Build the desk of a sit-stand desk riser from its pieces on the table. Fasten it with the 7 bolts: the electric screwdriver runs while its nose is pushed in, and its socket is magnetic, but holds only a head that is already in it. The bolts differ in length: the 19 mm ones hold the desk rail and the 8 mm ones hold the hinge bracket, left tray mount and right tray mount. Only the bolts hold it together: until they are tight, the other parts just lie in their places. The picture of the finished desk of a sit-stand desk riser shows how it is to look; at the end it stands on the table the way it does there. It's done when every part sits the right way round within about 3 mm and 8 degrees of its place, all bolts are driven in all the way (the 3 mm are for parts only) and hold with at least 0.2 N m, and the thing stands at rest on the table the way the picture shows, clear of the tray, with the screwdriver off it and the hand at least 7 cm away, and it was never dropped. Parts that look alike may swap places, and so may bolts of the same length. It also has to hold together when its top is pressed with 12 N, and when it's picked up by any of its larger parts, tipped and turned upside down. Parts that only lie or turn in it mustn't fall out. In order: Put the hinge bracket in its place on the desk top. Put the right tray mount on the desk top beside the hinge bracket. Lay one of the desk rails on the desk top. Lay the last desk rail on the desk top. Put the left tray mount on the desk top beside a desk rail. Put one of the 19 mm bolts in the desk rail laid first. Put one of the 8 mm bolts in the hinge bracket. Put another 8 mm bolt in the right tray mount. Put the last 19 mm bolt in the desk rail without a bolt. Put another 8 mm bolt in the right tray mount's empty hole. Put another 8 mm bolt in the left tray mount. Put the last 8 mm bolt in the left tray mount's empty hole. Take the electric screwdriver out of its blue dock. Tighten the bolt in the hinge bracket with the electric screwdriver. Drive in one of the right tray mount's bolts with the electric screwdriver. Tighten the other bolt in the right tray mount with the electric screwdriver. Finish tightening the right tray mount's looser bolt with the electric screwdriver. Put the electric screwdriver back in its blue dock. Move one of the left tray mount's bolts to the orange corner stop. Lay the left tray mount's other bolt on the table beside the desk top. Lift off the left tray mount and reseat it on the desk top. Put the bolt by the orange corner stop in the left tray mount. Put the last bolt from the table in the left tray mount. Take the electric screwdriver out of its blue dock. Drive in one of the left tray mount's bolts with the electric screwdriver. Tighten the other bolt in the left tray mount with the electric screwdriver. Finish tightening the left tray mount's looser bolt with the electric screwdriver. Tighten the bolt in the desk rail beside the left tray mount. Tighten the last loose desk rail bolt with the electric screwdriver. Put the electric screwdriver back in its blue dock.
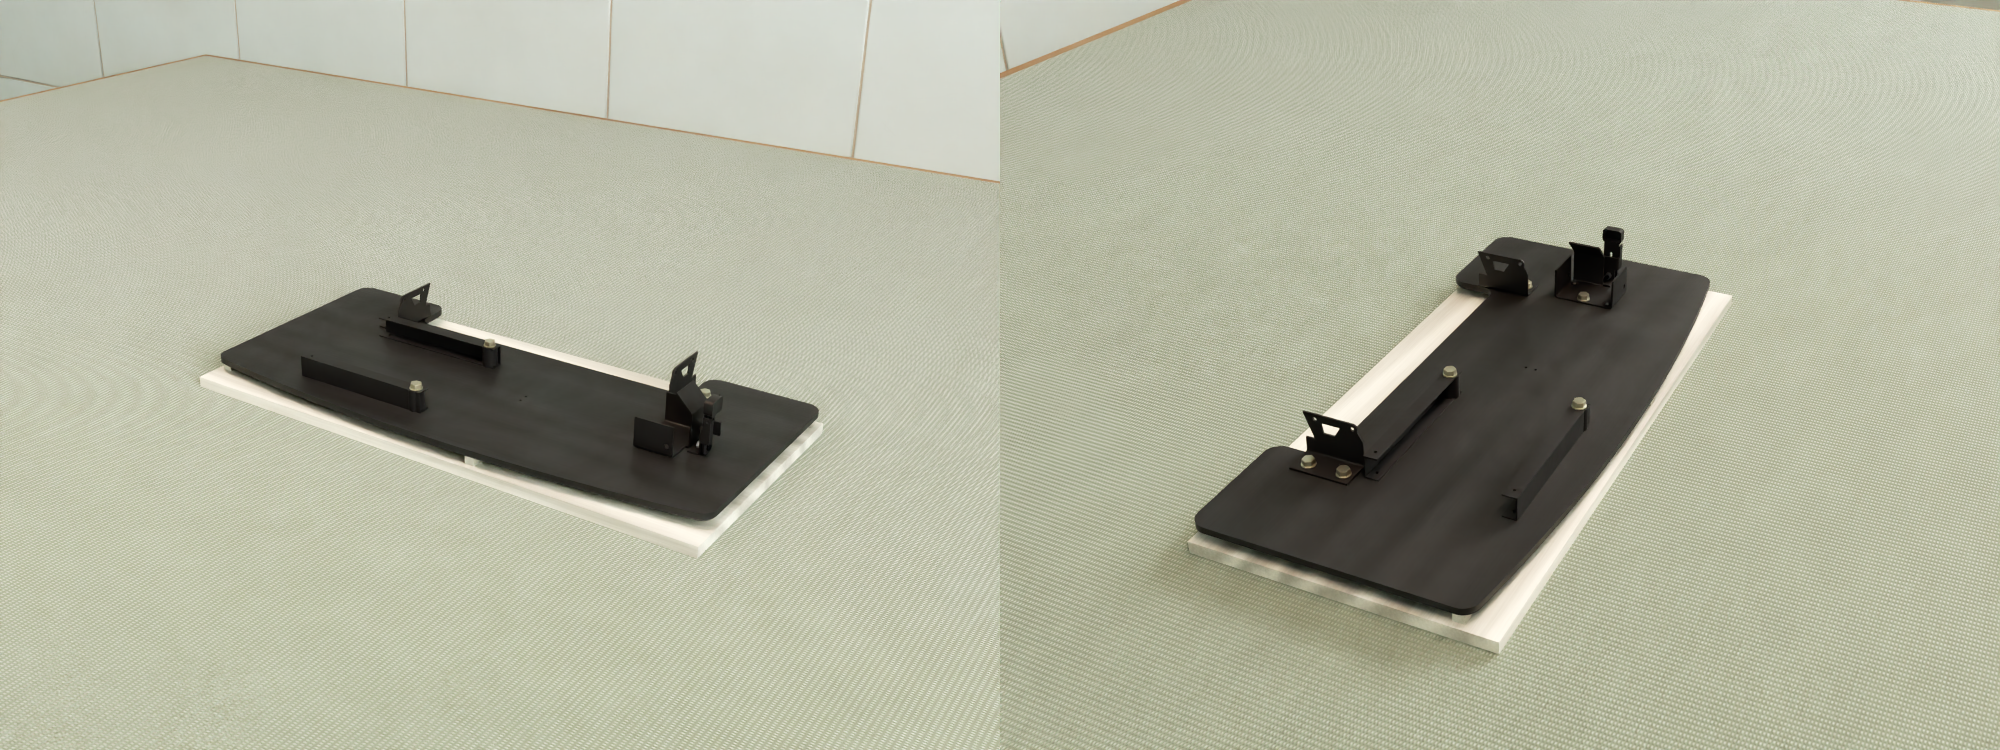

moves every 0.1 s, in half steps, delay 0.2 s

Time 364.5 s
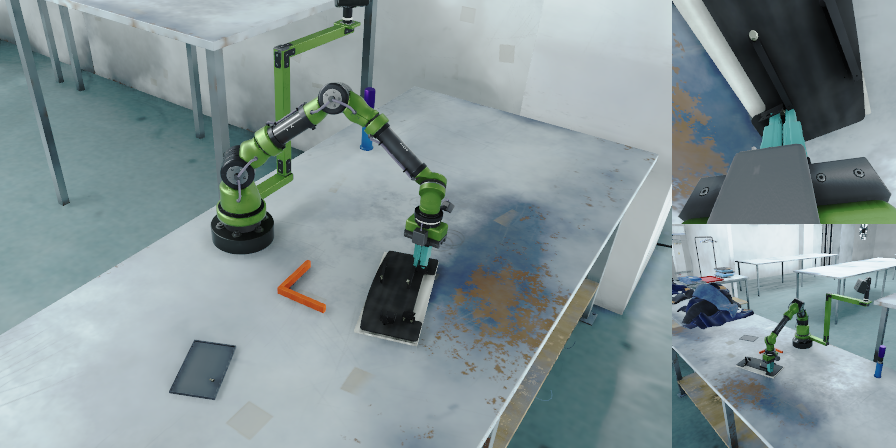C534 R558742565497600496416500554006e502644601

hold
Re503504508
hold
R501500501
hold
R501502501
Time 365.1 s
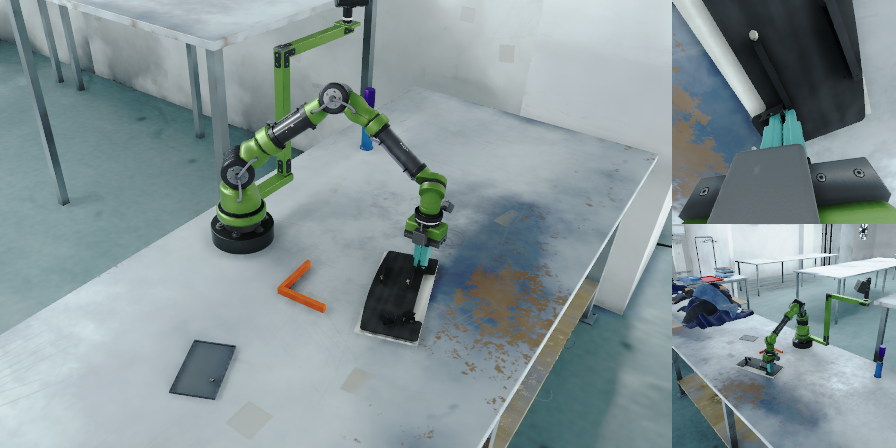C534 R558742565497600496416500554006e503644602

hold
R500502500
R500502500
R500504500
hold
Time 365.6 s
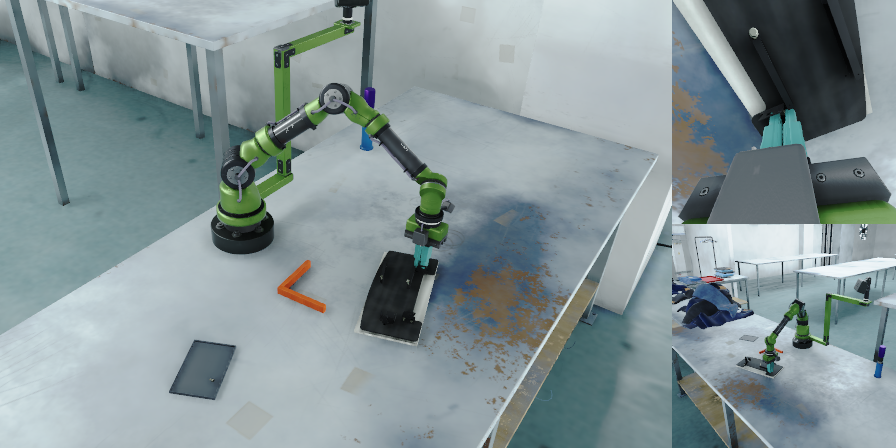C534 R559742566497600496416500554006e503645602

hold
hold
hold
hold
hold
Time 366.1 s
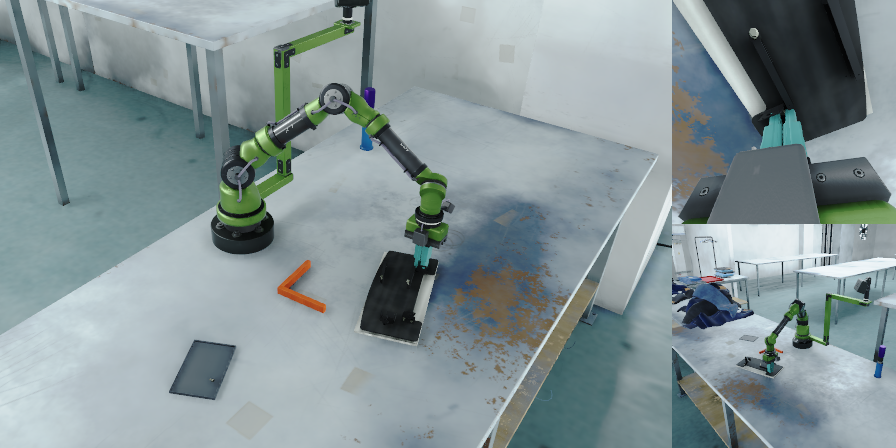C534 R559742566497600495416500554006e503645602

hold
hold
R500502500
R500500500
hold
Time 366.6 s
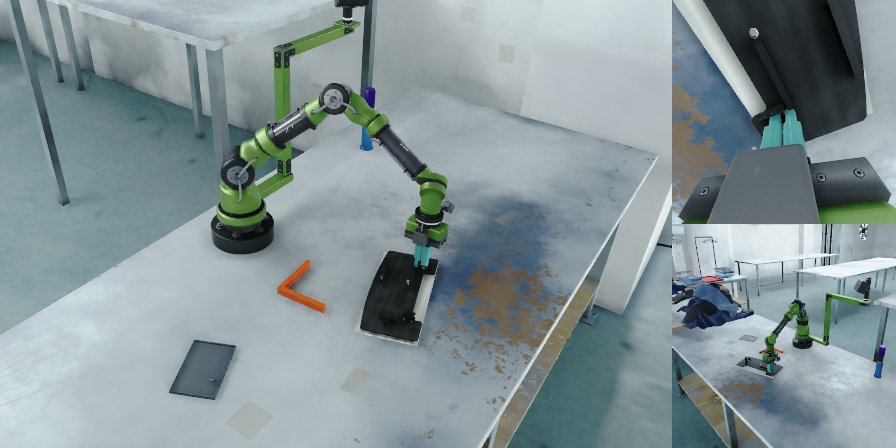C534 R559742566497600495416500554006e503645602

R500500500501500501514
R500500500501500501504
R500500500500500500500
R500496500
R500492500
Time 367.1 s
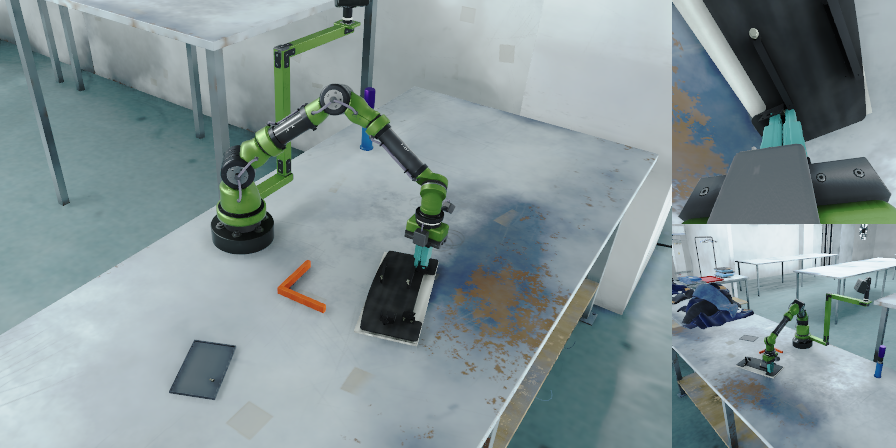C534 R558742566496600496416499554006e503645602

R500482500
R500472500
R500472500
R500480500500500500522
R500490500
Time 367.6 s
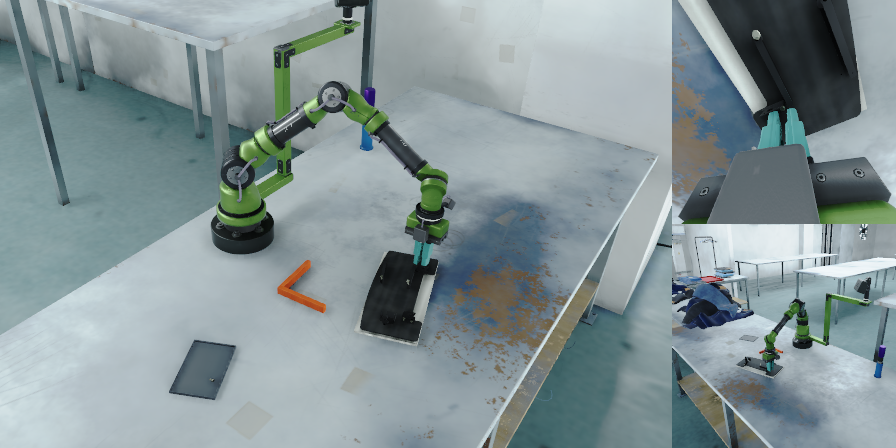C534 R558738566496600496416499554010e502643602

hold
hold
hold
hold
hold
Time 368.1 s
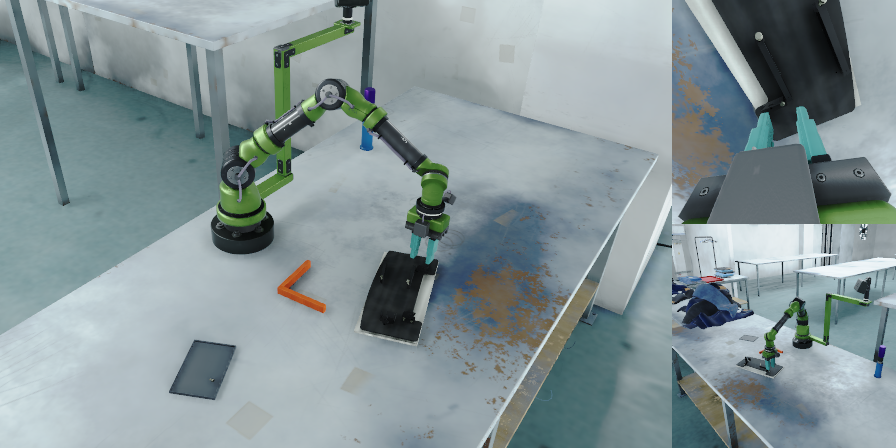C534 R558736566496600496416499554032e501642602

hold
hold
hold
hold
Re503504508
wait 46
R500498500500500500488
R500492497
R497478494500502497500
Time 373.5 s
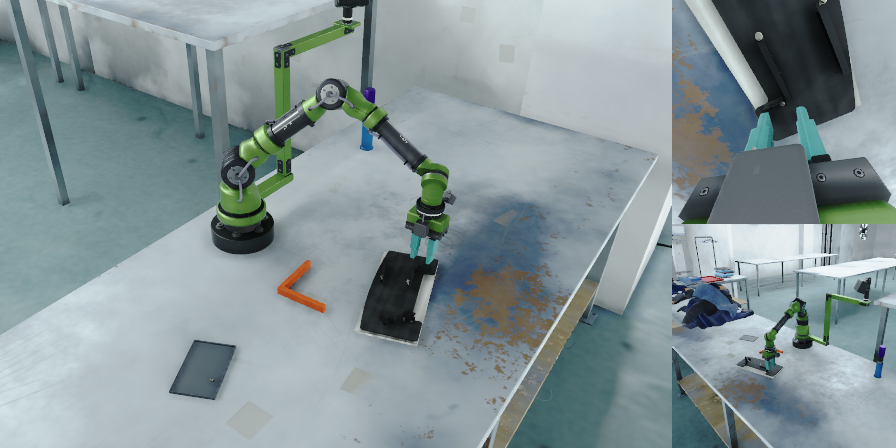C534 R558736566496600496416499554032e501642603

R492458488503504494500
R492448473505512488500
R495450449509526478500
R511458432513538468500
R534472419515548460500
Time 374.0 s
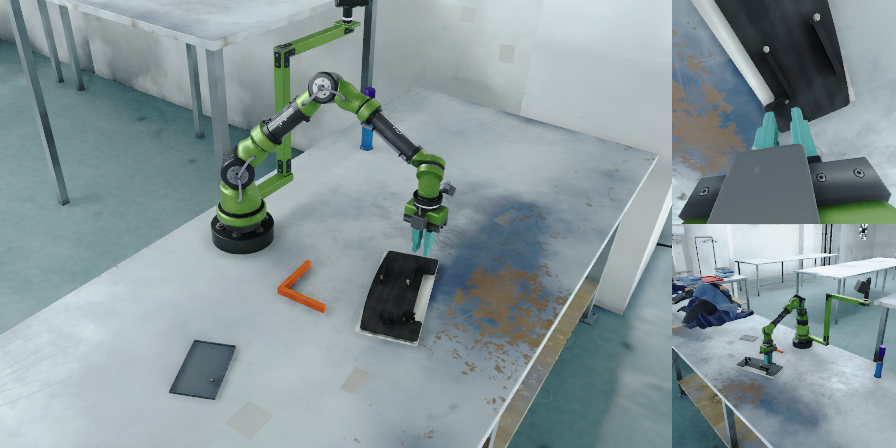C534 R557726561503600499420504560020e497638602

R546482415514556456500
R547486410511556456500
R544488408508554459500
R536488402508554461500
R527490400506554464500
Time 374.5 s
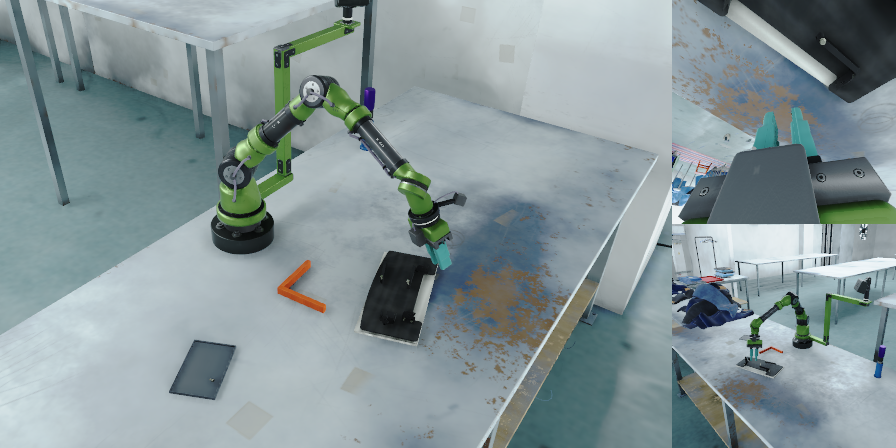C534 R567720538541591499462518591020e493635590

R516494397504552469500
R501496395505552472500
R487496396505550472500
R478498400503548473500
R471498402502548477500
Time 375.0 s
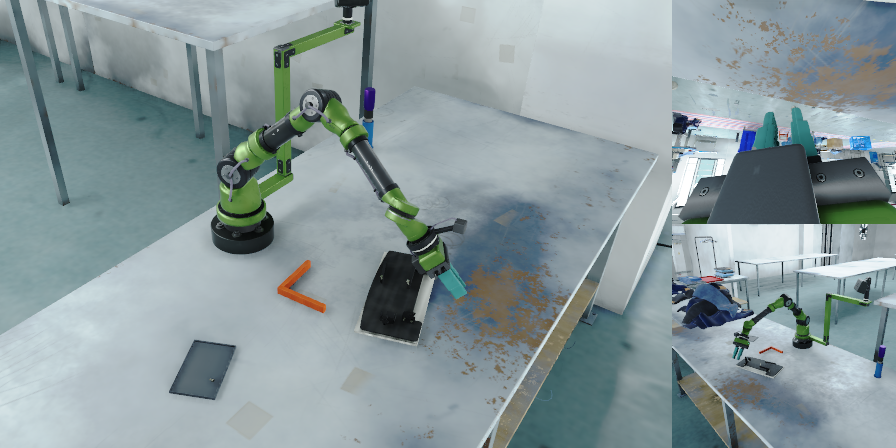C534 R571717509562575477516516597020e493639579

R466496407502548477500
R459496408503548479500
R450498410503548481500
R441496413503546481500
R436496419503546481500
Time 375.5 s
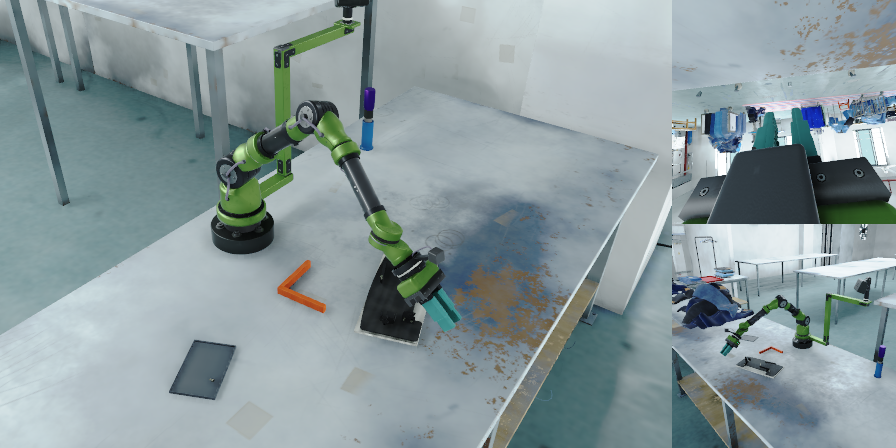C534 R561716483560563451560505580020e491642570

R432498426504546484500
R428498431504544484500
R424498435504544484500
R418498438505546486500
R414498445507546487500
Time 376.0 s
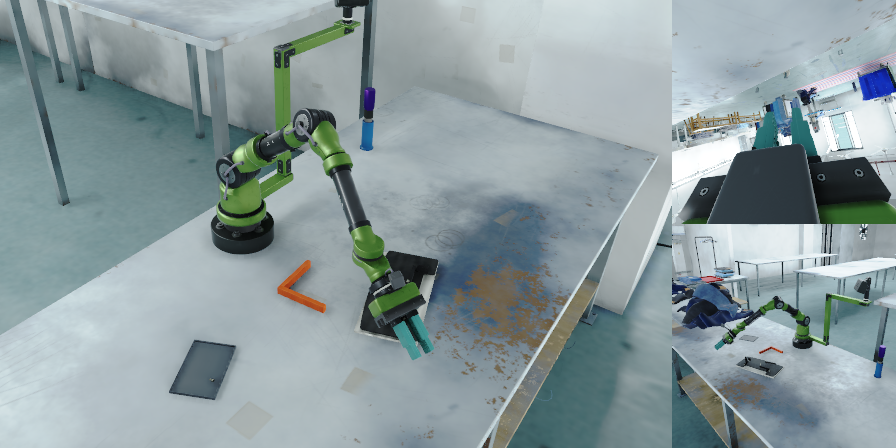C534 R542716462544556430588490546020e490645564

R410498456508546486500
R408502461508546486500
R402504467508546486500
R401502474508546486500
R400502481511548485500
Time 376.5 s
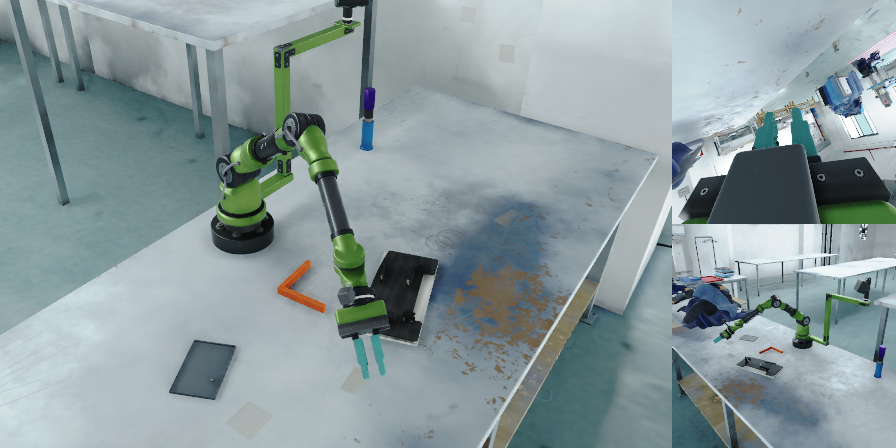C534 R517716449518557420597475503020e484644558

R399502489511548485500
R398502496512548484500
R398504504515550484500
R399502513515552484500
R400504522516552482500
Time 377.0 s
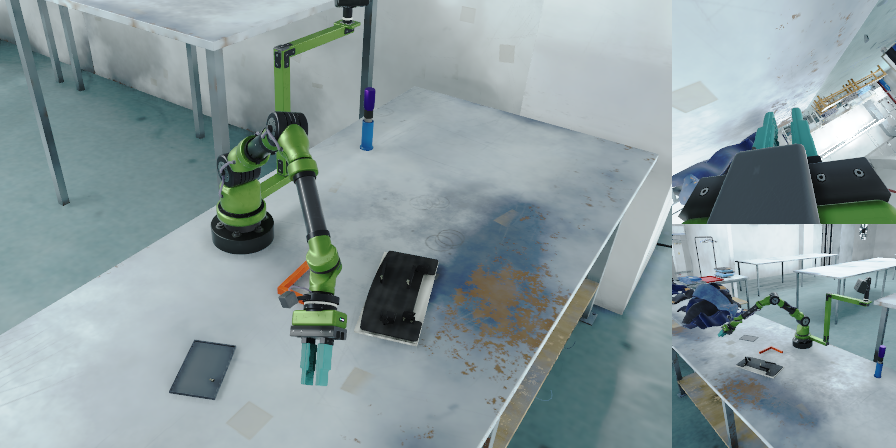C534 R489716445490565425582463457020e475642554

R404506531518554478500
R410506539519558477500
R417508549523560475500
R422510556523560472500
R429514562524560471500
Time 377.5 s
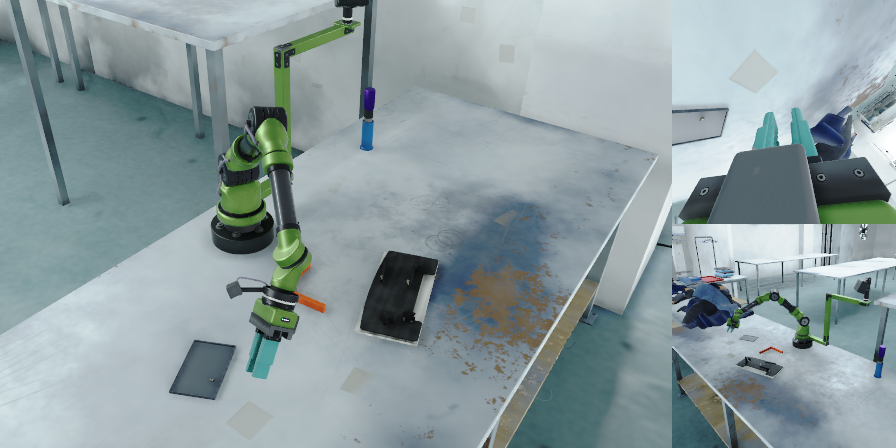C534 R462718454471580448540461417020e465638552

R442514566526560466500
R453516560524556465500
R461520548523550467500
R466528534520544469500
R464542518517540472500
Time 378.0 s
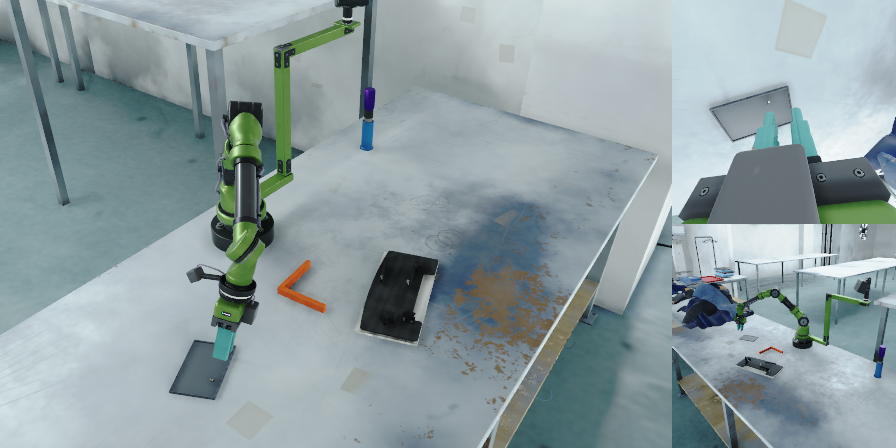C534 R446722470480597484479479404020e454635551

R466560510513532477500
R475578504508520483500
R486574501504510490500
R494546500
R499522499
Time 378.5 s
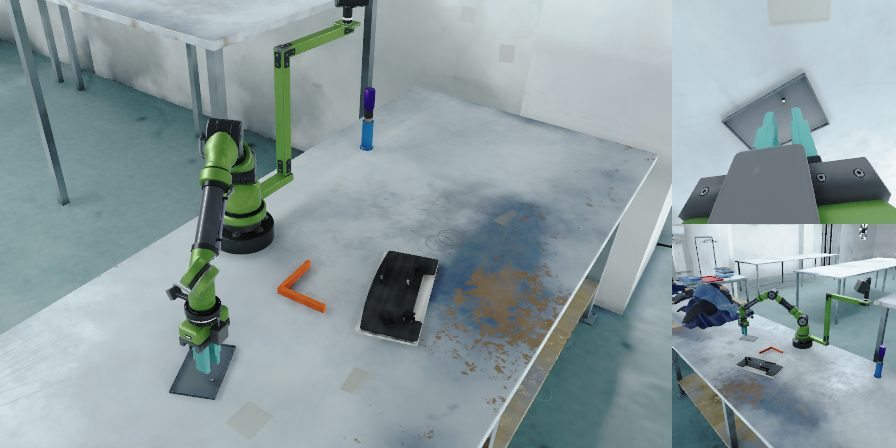C534 R438738474499600499449499414020e444642544

R500512500
R500506500
hold
hold
R500500500
